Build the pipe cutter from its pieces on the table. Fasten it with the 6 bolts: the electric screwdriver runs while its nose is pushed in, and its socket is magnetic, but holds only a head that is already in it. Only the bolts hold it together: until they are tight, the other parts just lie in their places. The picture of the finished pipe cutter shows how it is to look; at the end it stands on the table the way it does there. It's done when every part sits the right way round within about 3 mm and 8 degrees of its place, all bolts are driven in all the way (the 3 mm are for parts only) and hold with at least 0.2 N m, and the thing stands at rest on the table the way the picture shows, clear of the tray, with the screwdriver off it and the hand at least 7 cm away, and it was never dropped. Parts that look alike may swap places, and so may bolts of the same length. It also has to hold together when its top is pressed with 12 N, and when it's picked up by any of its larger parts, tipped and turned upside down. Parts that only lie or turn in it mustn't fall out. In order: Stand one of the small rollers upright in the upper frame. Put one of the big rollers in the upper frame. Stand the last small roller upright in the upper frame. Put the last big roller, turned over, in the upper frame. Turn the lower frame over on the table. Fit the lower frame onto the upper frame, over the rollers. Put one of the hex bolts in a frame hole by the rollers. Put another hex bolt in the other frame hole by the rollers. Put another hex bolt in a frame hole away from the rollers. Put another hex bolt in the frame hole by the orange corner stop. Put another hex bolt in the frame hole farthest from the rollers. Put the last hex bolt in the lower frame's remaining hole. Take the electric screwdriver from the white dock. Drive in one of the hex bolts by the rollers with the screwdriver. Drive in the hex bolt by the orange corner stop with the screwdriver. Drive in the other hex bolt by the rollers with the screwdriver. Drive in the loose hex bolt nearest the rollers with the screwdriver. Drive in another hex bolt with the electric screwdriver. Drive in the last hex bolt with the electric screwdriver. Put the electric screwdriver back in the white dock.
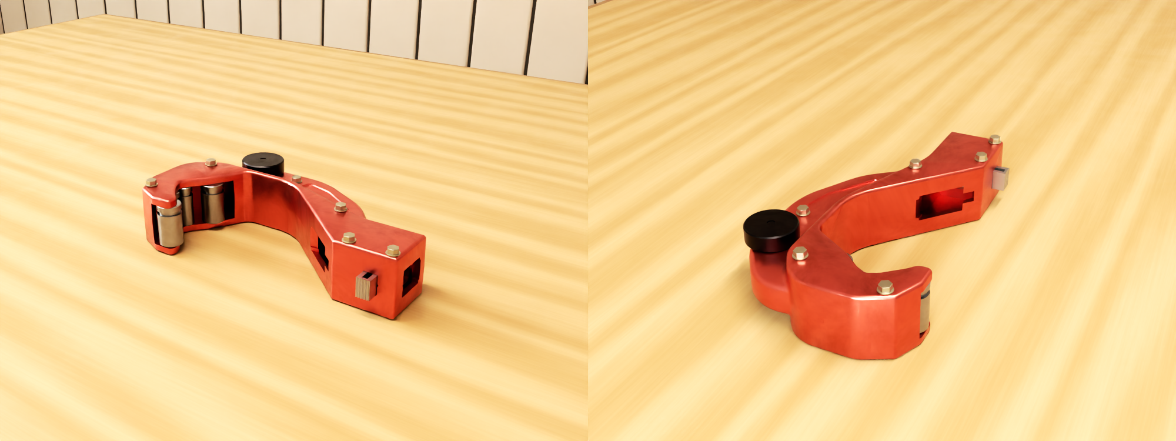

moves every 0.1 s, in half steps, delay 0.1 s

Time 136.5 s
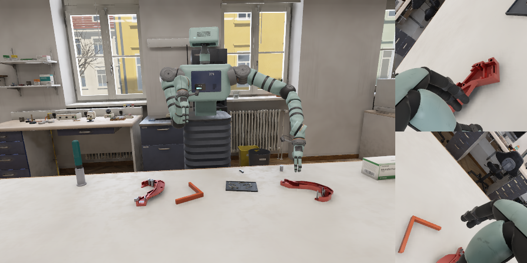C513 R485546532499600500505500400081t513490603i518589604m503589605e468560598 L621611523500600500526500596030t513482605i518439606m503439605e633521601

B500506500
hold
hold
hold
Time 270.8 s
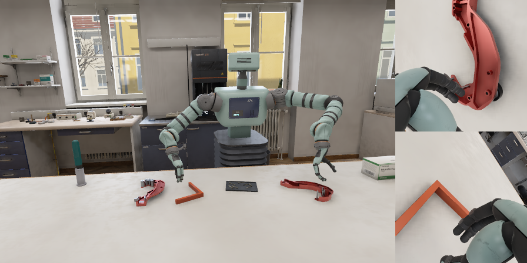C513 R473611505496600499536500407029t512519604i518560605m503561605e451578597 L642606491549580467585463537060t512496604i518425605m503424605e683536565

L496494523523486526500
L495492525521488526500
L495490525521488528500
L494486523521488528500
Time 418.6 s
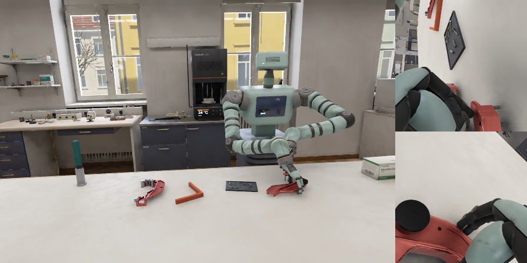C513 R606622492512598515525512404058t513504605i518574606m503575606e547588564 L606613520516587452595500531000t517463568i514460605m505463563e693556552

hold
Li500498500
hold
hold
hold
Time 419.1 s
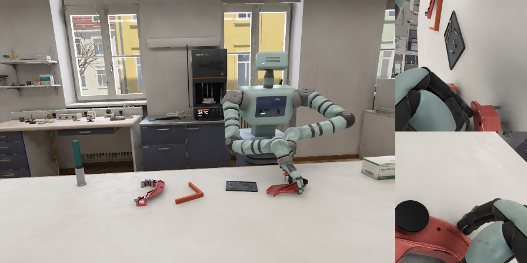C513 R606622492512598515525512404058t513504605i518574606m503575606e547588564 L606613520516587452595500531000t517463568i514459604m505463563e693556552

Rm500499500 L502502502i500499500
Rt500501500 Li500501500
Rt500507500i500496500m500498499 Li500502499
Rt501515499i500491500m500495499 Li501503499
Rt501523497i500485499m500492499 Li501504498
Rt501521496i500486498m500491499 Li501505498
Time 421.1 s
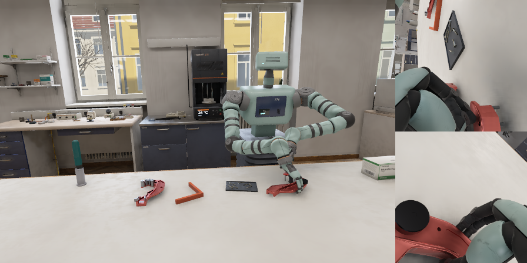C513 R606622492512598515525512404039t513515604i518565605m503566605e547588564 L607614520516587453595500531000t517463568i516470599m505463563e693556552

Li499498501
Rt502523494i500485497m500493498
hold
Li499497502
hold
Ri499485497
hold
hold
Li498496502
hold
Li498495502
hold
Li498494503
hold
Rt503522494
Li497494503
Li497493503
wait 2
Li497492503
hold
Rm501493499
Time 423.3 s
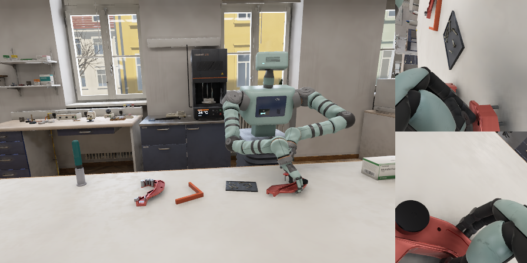C513 R606622492512598515525512404036t513516604i518565605m503565605e547588564 L607614520516587453595499531000t517463568i516469600m505463563e693556552

L498490504
L499478510i497493504
L500462524
L500450542i499499501
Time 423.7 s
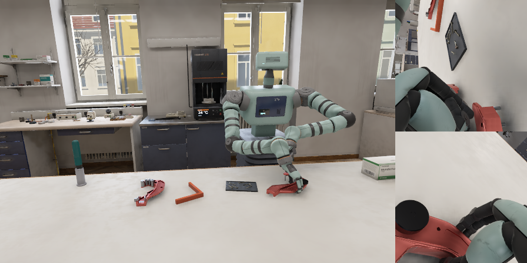C513 R606622492512598515525512404036t513516604i518565605m504565605e547588564 L607611522516587453595500531000t517463568i515461603m505463563e693555552

L498446557i500500501
L495444567e495478490
R500492502 L495444571i500499500
R502486504 L497446569
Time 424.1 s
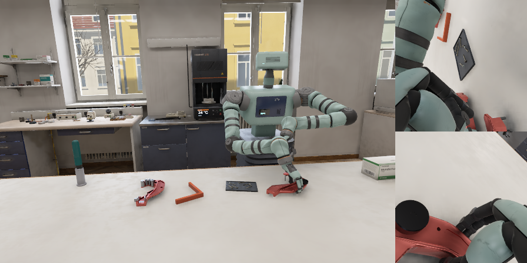C513 R606622492512598515525512404036t513516604i518565605m504565605e547588564 L606599534515587452595500531000t517463568i515461604m505463563e694552551

R502480504498498500500 L498456555i500499500
R502478502496498502500 L498470540
R502476502495500507500 L499482524
R502476504491500513500
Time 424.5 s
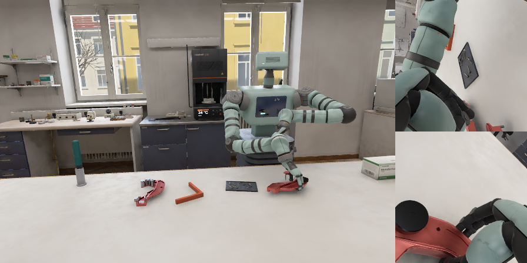C513 R607618492511599513525510404036t513516604i518565605m504565605e547588564 L606591544515587452595500531000t517463568i515462604m505463563e691549549

R500480502491500513500
R500486502495500509500
R502490504498500504500
hold
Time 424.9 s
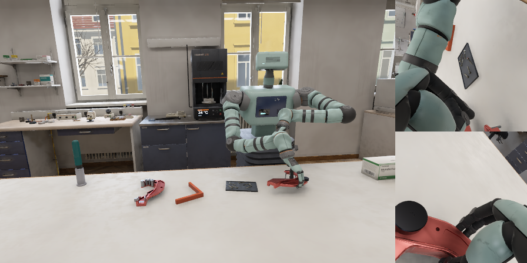C513 R607616492503600508525507403036t513516604i518565605m504565605e548587563 L606591545516587453595500531000t517463568i515462604m505463563e691548549

hold
hold
hold
Rm499493498
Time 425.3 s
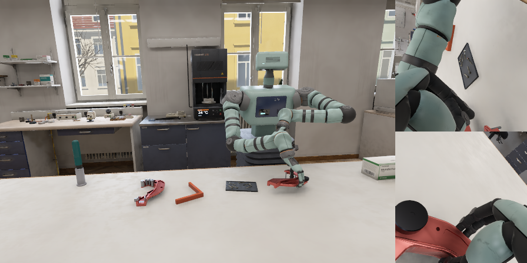C513 R607615492503600508525507403036t513516604i518565605m504565605e548587563 L606591545516587453595500531000t517463568i515462604m505463563e691548549

hold
hold
hold
hold
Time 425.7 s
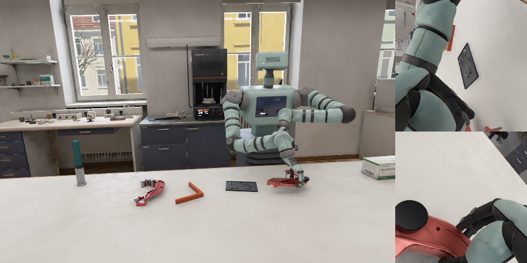C513 R607615492503600508525507403036t514516604i518565605m503565605e548587563 L606591545516587453595500531000t517463568i515462604m505463563e691548549

Rm501494499
hold
hold
hold
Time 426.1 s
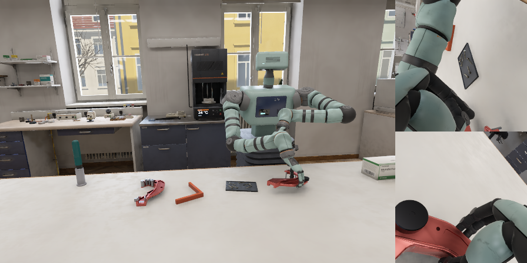C513 R607616492503600508525507403036t514516604i518565605m503565605e548587563 L606591545516587453595500531000t517463568i515462604m505463563e691548549

hold
Rt501522494
hold
hold
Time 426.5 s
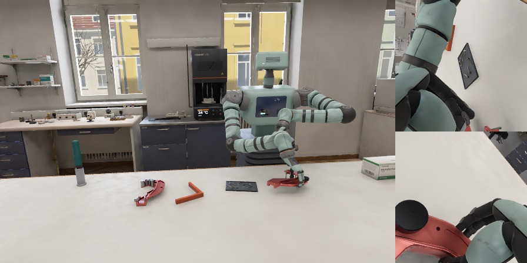C513 R607616492503600508525507403036t514516604i518565605m504565605e548587563 L606591545516587453595500531000t517463568i515462604m505463563e691548549

hold
hold
hold
hold
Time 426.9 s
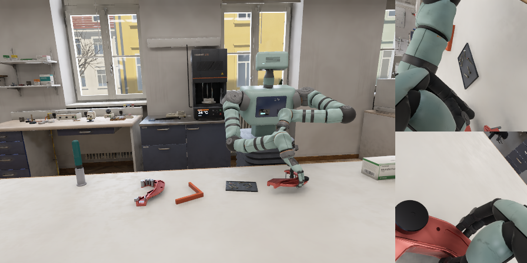C513 R607616492503600508525507403036t513516604i518565605m504565605e548587563 L606591545516587453595500531000t517463568i515462604m505463563e691548549

hold
hold
hold
hold
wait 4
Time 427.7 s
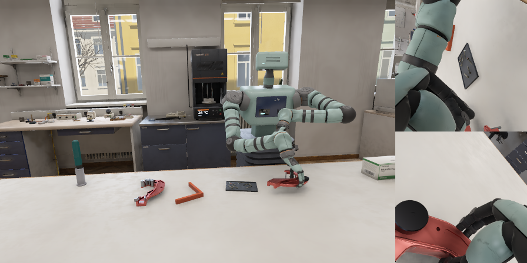C513 R607616492503600508525507403036t513516604i518565605m504565605e548587563 L606591545516587453595500531000t517463568i515462604m505463563e691548549

hold
hold
Rm500493498
hold
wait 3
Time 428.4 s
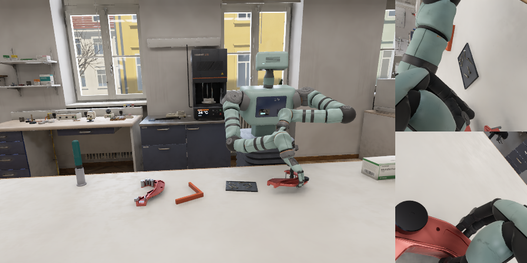C513 R607616492503600508525507403036t513516604i518565605m503565605e548587563 L606591545516587453595500531000t517463568i515462604m505463563e691548549

hold
hold
hold
hold
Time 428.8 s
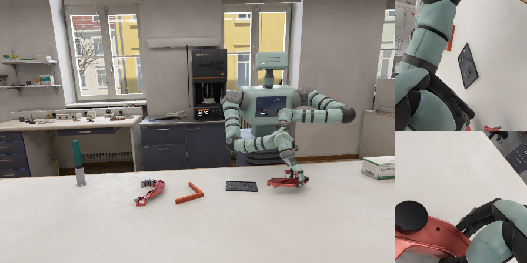C513 R607616492503600508525507403036t513516604i518565605m503565605e548587563 L606591545516587453595500531000t517463568i515462604m505463563e691548549

hold
hold
hold
hold
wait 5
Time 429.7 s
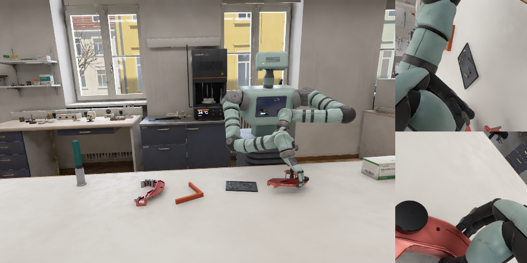C513 R607616492503600508525507403036t513516604i518565605m503565605e548587563 L606591545516587453595500531000t517463568i515462604m505463563e691548549

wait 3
R498492502
R498478500
R500462500
R502448502t501522495
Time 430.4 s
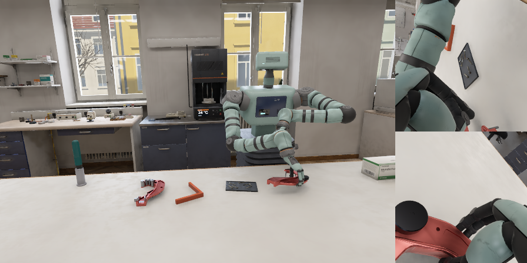C513 R606613492503600508525507403036t513516604i518565605m503565605e548587563 L606591545516587453595500531000t517463568i515462604m505463563e691548549

R500440502
R502440502
R504448504t501522494
R502460504
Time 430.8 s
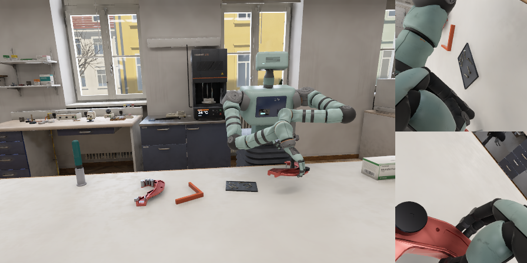C513 R607602492503600508525507403036t513516605i518564605m503565605e549584560 L606591545516587453595500531000t517463568i515462604m505463563e691548549

R498472502
R498484502
hold
hold
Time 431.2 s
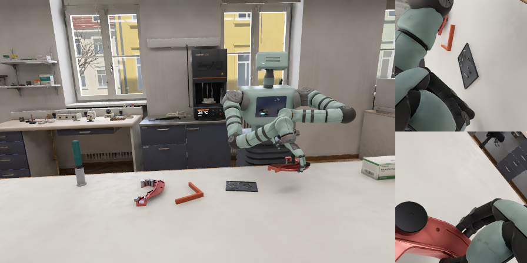C513 R607598492503600508525507403036t513516605i518564605m503565605e550583558 L606591545516587453595500531000t517463568i515462604m505463563e691548549

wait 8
Rt502522494
hold
hold
hold
hold
hold
Rm500494499
hold
hold
hold
hold
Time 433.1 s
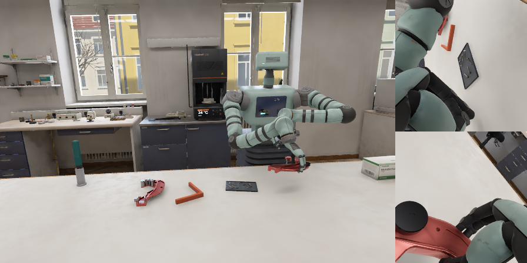C513 R607598492503600508525507403036t513516605i518565605m503565605e550583558 L606591545516587453595500531000t517463568i515462604m505463563e691548549

B500497500
B500491500
B500483500
B500474499
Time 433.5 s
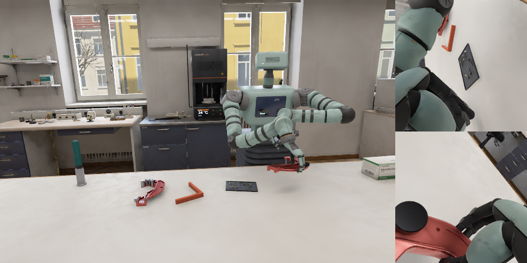C513 R605598492503600508525507403036t513516605i518565605m503565605e549583558 L604591545515587453595500531000t517463568i515462604m505463563e689548549

B499467499
B499460500
B499453499
B499448499
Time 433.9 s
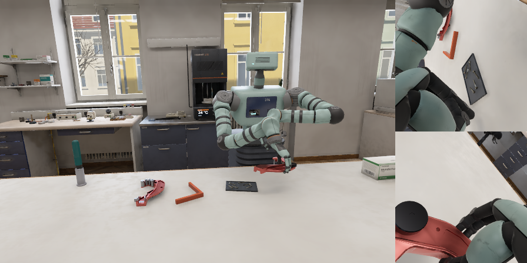C513 R589598491503600508524507403036t513516605i518565605m503565605e535583558 L588591544515587452595500531000t517463568i515462604m505463563e674548548

B499443499
B500438499
B500434499
B499432499
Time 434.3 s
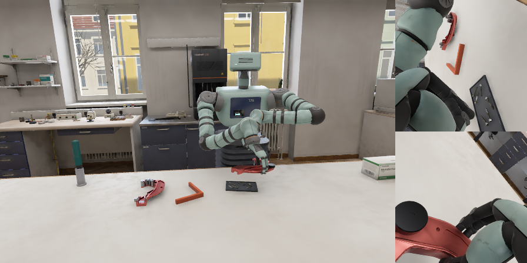C513 R563598490503600508524507403036t513516605i518565605m503565605e510583557 L562591543515587452595500530000t517463568i515462604m505463563e650548547

B499431499
B499430499
B499430499
B499431498
